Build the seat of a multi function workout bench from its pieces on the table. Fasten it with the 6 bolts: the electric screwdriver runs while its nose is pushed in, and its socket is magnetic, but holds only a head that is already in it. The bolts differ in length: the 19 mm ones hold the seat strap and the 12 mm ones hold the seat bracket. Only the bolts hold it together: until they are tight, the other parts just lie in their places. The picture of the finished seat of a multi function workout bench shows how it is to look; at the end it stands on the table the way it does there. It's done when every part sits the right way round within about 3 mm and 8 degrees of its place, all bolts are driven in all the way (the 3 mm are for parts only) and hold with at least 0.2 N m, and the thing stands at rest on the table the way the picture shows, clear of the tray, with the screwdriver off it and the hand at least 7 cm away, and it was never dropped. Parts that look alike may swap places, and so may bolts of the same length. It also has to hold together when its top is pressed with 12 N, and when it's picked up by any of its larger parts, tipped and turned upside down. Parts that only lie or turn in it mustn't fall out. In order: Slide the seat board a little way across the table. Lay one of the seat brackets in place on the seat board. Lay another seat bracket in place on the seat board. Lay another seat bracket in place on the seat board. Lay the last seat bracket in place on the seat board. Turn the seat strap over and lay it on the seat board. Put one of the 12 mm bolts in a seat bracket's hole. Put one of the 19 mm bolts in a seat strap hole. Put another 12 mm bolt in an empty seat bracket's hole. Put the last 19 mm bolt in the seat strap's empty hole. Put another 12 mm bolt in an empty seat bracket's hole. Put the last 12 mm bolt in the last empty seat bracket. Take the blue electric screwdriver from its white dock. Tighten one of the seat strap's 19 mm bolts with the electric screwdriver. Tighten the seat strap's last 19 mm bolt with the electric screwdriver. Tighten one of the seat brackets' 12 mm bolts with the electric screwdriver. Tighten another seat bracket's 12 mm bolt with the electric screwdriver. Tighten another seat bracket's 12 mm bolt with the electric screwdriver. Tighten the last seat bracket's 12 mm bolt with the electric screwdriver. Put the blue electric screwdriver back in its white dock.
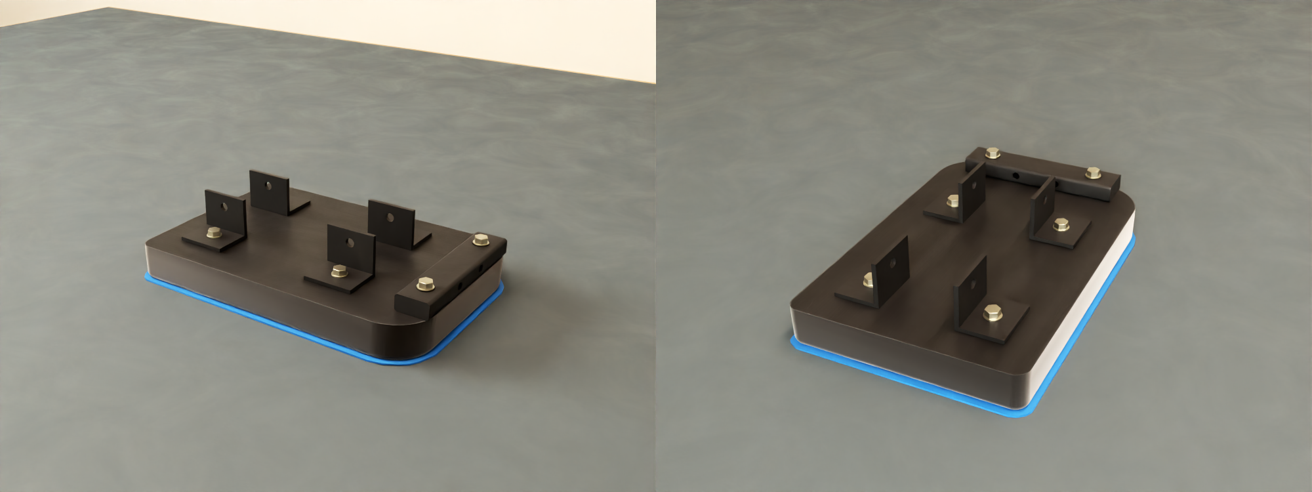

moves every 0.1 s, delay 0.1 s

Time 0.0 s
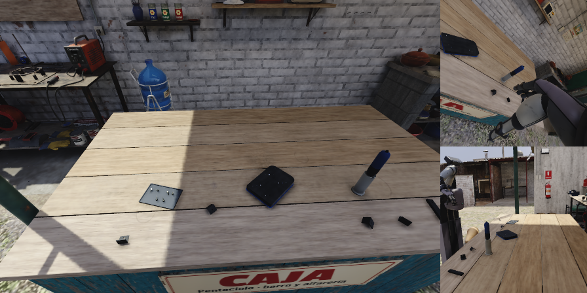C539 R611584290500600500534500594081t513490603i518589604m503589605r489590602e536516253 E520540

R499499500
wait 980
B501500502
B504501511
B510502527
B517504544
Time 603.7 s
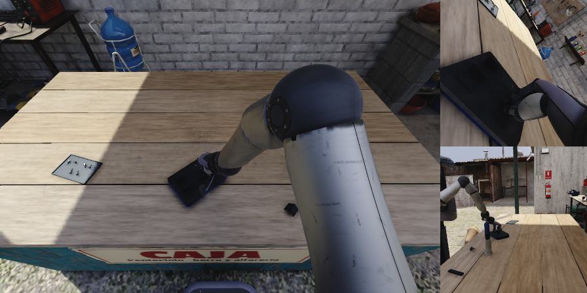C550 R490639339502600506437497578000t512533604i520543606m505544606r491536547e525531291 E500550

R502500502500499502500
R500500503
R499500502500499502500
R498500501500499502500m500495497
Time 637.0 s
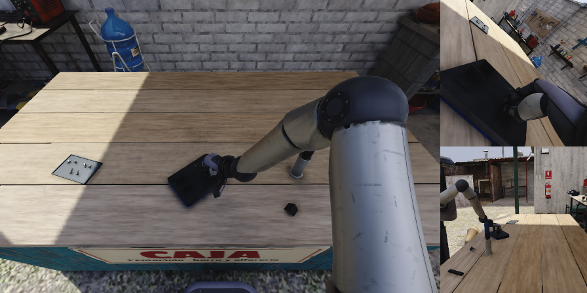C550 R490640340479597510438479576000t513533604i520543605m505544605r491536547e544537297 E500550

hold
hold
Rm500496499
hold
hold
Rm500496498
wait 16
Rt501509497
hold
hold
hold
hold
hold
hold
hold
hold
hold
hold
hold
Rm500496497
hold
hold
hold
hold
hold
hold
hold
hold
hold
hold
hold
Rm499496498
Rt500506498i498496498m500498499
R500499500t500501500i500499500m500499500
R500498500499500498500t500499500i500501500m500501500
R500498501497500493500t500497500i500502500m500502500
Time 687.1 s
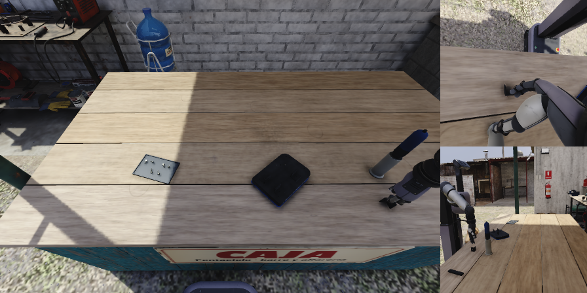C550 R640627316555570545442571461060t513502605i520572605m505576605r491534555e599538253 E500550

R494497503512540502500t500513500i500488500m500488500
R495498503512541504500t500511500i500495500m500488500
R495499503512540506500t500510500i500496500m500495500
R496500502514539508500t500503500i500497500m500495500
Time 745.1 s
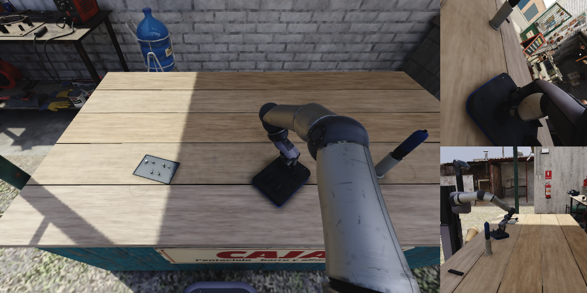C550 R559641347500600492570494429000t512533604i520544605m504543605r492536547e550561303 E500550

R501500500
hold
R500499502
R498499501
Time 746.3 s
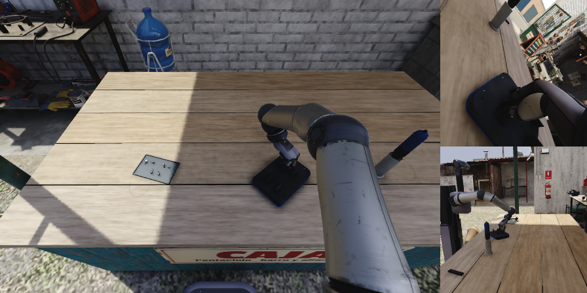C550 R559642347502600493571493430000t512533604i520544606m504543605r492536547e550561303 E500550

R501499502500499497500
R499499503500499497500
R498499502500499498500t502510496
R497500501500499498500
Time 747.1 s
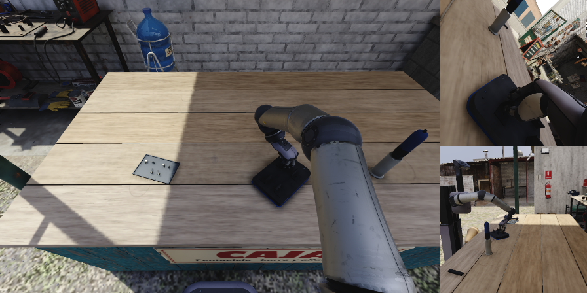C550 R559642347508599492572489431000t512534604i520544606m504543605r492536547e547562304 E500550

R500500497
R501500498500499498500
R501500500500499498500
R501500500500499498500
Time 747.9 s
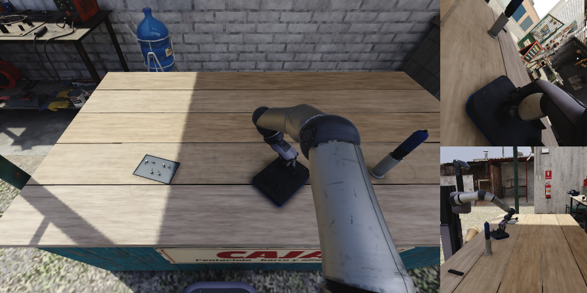C550 R561645349512599493572487432000t512533604i520544606m504542605r492536547e549564305 E500550

hold
hold
hold
hold
hold
hold
hold
hold
hold
hold
hold
Ri498494498m500495498
hold
hold
Rm500494497
hold
hold
hold
hold
hold
hold
hold
hold
hold
hold
hold
hold
hold
hold
Ri499494498
hold
hold
hold
hold
hold
hold
hold
hold
hold
hold
hold
hold
hold
hold
hold
hold
hold
hold
hold
hold
hold
hold
hold
hold
hold
hold
hold
hold
hold
hold
hold
hold
hold
hold
hold
hold
hold
hold
hold
hold
hold
hold
hold
hold
hold
Rt501510497
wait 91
Rt501507497i499496498m500496498
Rt500502499i500499499m500499499
R500499500t500499500i500501500m500501500
R500498499502503503500t500498500i500502500m500502500
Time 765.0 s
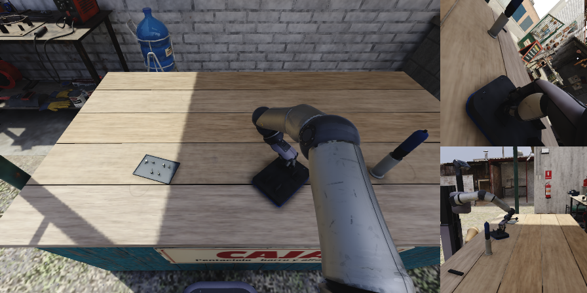C550 R561645349512599493572487432000t512533604i520545606m505543605r492536547e548564305 E500550

R500498499504506506500t500497500i500503500m500503500
R500498498506509509500t500496500i500505500m500505500
R500499497506509509500t500495500i500506500m500507500r500499504
R499499498504506507500t500497500m500505500
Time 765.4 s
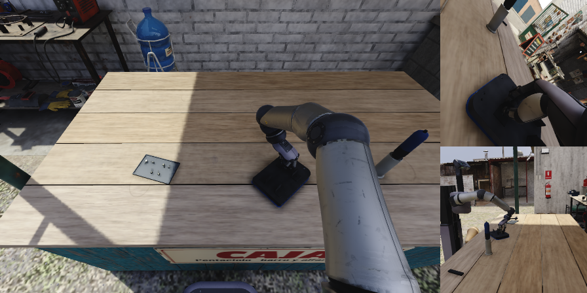C550 R559642347503600498568496426009t512528604i520550606m505549605r492536548e551559303 E500550

Ri500502500r500499504
R498501499r500499505
R498502499
Rr500499503
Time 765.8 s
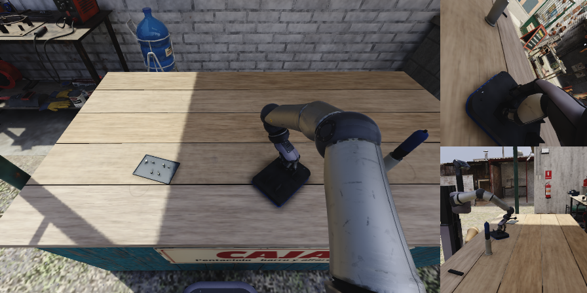C550 R559642347500600499566500425012t512527604i520552606m505552605r492534553e552558302 E500550

R500502499
R499500499r500500501
R498500498
R498497498
R498493499t501496501i500503500m500504500
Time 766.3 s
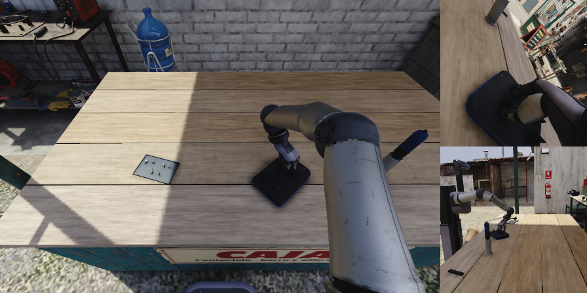C550 R561645348500600500565500424013t513527604i520552606m505552605r492534555e554561304 E500550

R499486499e497491498
R500481500t500497500
R500480500
R500482500
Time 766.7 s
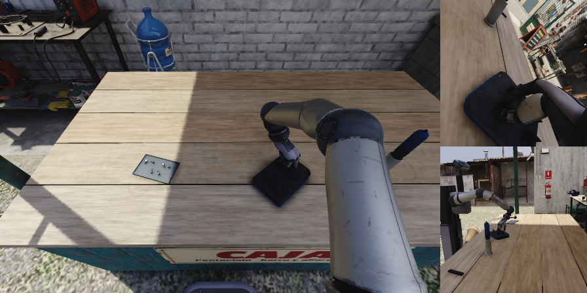C550 R560636346500600499565500424019t513523605i520555606m505555605r492534555e553552301 E500550

R499488499
hold
hold
hold
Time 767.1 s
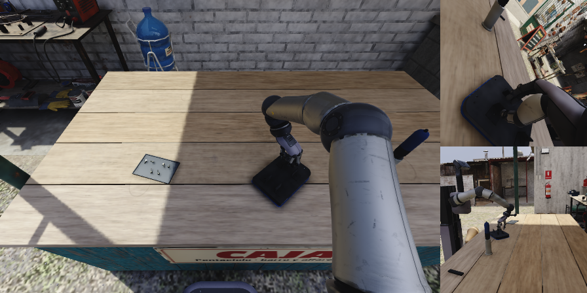C550 R560632346500600499565500424020t513523605i520555606m505555606r492534555e553550301 E500550

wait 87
Ri500501500
Rt500495501i499507501m499496497
Rt500484502i498519502m499485485
Rt500473500i495527499m499481470
Rt500473498i496525497m500488467
Rt500481497i495516497
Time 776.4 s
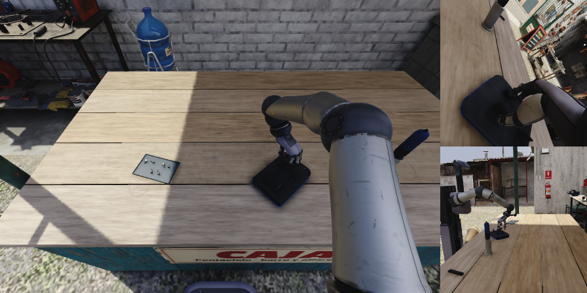C550 R560632346500600499565500424042t513503606i517578607m504537582r492534555e553550301 E500550

Rm501499489
Rm501499495
Rm500500495
hold
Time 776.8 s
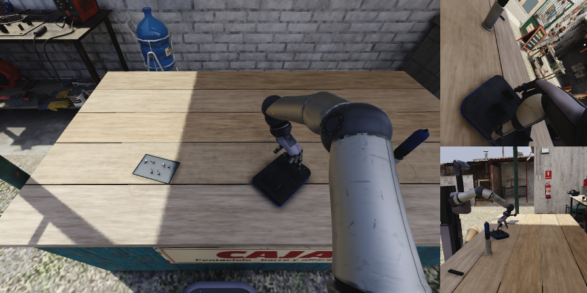C550 R560632346500600499565500424060t513490603i513588604m505536565r492534555e553550301 E500550

hold
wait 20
R500499498t500507501i499496501
R507496492500499500500t500511499i499490498
R515493484500497500500t500514493i499488492
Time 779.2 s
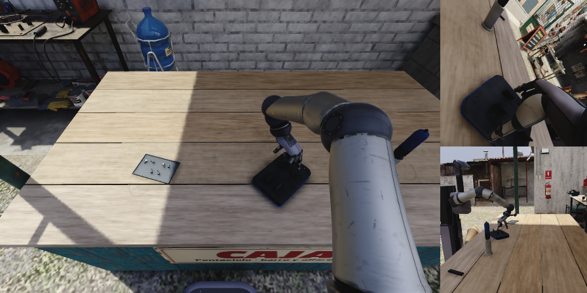C550 R560632346500600499565500424055t513493604i513585605m505537562r492534555e553550300 E500550

R525488473500494500500t500512487i500490488
R532484465500492500500t500510488i501491488
R537483459500490500500t500510493i501490494
R539483456500490500500t500501500i500499499
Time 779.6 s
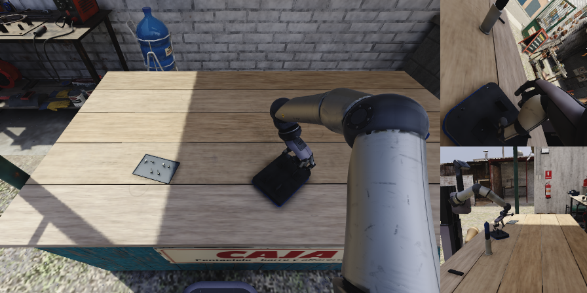C550 R568628338500600499570500429031t513510592i513569593m505537562r492534555e562539293 E500550

R540483455500490500500t500506498i500495498m501500498r500500498e530464464
R541482455500490500500t501506498i501494498m501500497
R541481456500490500500i501494498r500500497
R540482457500490499500t500504499i500497499m500500497
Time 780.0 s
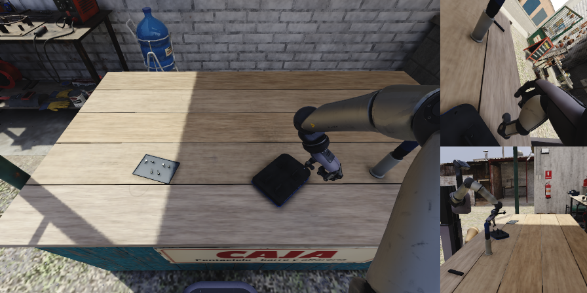C550 R580624325500600500577500436022t513515590i514563591m505537561r492534554e570531284 E500550

R537484460499491499500t500503500i500498500m500500497r500500498
R533487464499492499500t500498501i500502501m500500503r500500503
R526489471499494500500
R520491477500495500500
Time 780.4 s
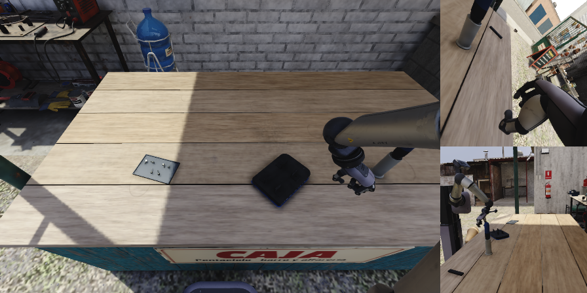C550 R592621313500600500584500446017t514519590i514560591m506536558r492534552e577526271 E500550

R514493483500496500500
R510494488
R506496492500498499500
R505496494
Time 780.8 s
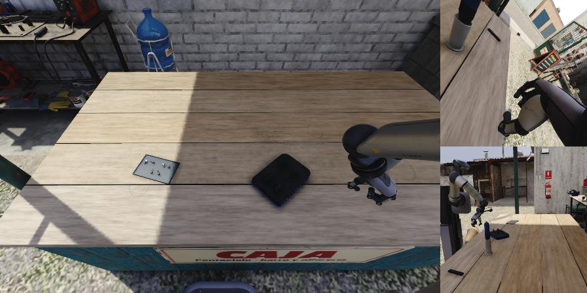C550 R598619306500600500587500450020t514516591i514562591m506537562r492534555e580523262 E500550

R503497496
R503497496499499500500
hold
hold
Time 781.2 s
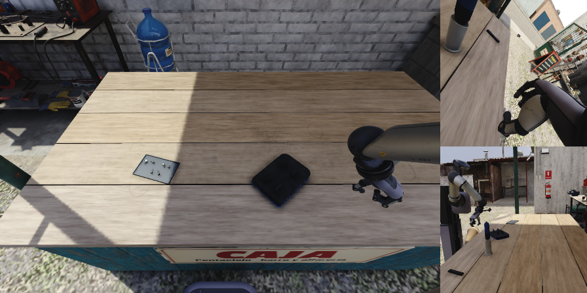C550 R599618305500600500587500451020t514516591i514562591m506537562r492534555e580523261 E500550

hold
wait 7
B500498500
B500491500
B500480500
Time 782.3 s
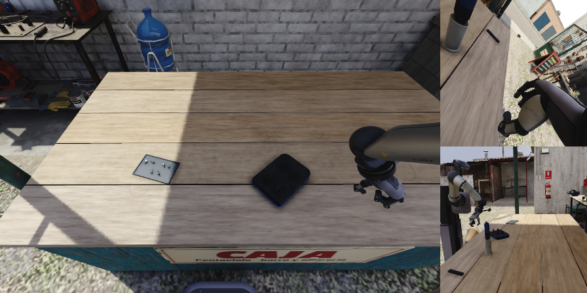C550 R600618304500600499588499452020t514516591i514562591m506537562r492534555e582523261 E500550

B500467500
R503501500 B500455500
B500445500
B500438499
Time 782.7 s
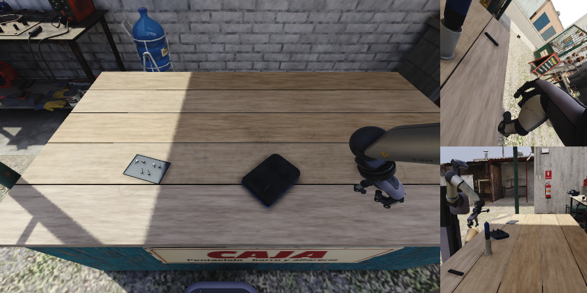C550 R602617305500600499587499451021t514516591i514562591m506537562r492534555e583522261 E500550

B500434499
B500432500
B500432500
B500435500
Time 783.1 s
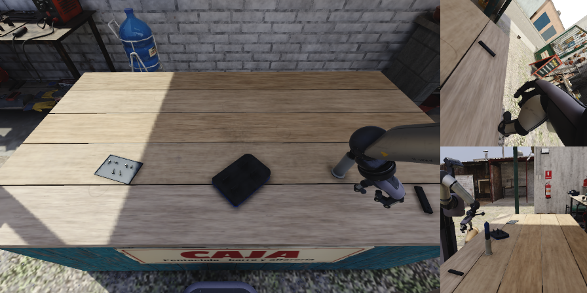C550 R603617303500600499587500451021t514516591i514562591m506537562r492534555e584522260 E500550

B500440499
B501447500
B501457500
B500468500
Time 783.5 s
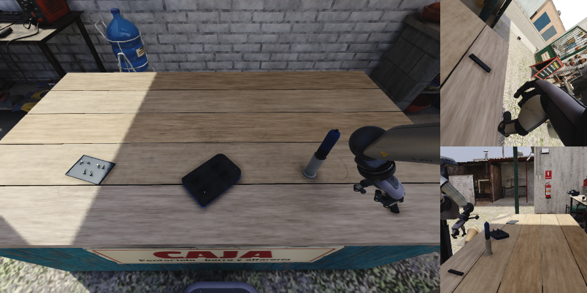C550 R602616305500600499588500452021t514516591i514562591m506537562r492534555e583521262 E500550

B499481499
hold
hold
hold
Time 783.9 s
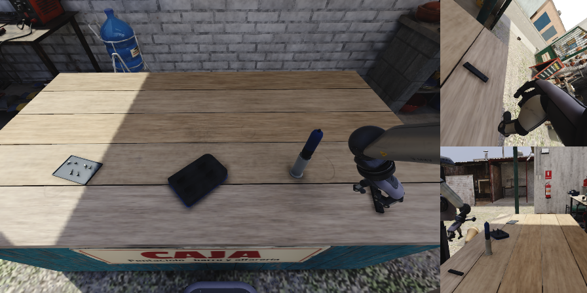C550 R599617304500600499588500452021t514516591i514562591m506537562r492534555e579522260 E500550

hold
hold
hold
hold
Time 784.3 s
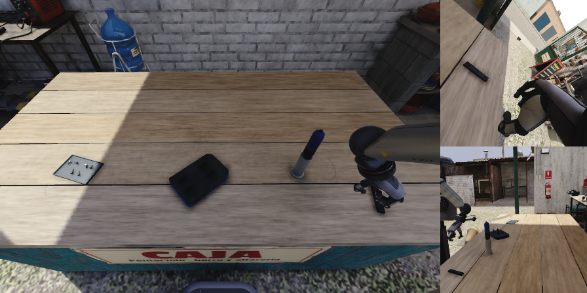C550 R600617304500600499588500452021t514516591i514562591m506537562r492534555e581522260 E500550

hold
hold
hold
hold
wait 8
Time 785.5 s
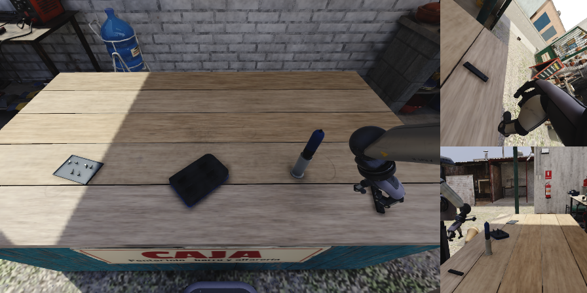C550 R600617304500600499588500452021t514516591i514562591m506537562r492534555e581522261 E500550

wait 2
R502501501
R509507504500498500500
R519514509500495500500
R529524514500493500500
R537530517500491500500
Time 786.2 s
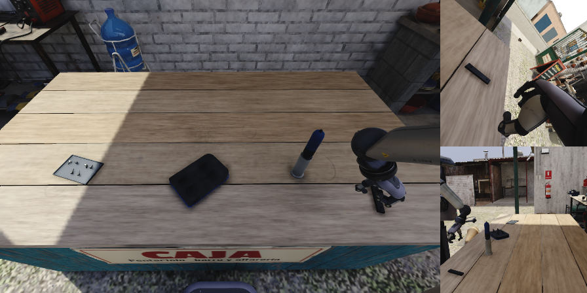C550 R605621307500600499590500456021t514516591i514562591m506537562r492534555e583525263 E500550

R542533519500490500500
R542532519501490500500
R538530516501491499500
R532525513501492499500
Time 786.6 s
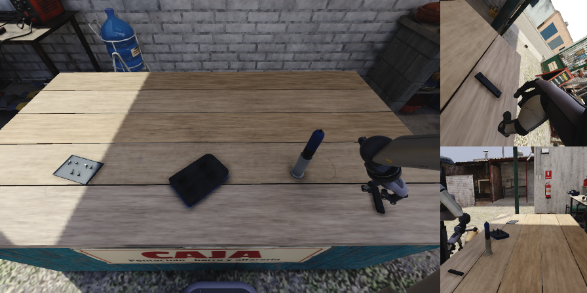C550 R617631312499600499593500464021t514516591i514562591m506537562r492534555e587532267 E500550

R526520511501494499500
R520514510501495500500
R515510508
R510506506500497500500
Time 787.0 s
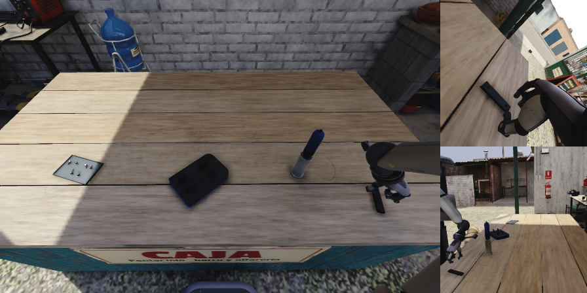C550 R625638316500600499596500471021t514516591i514562591m506537562r492534555e590540270 E500550

R507504504
R505503503500498499500
R504502503
R502502502
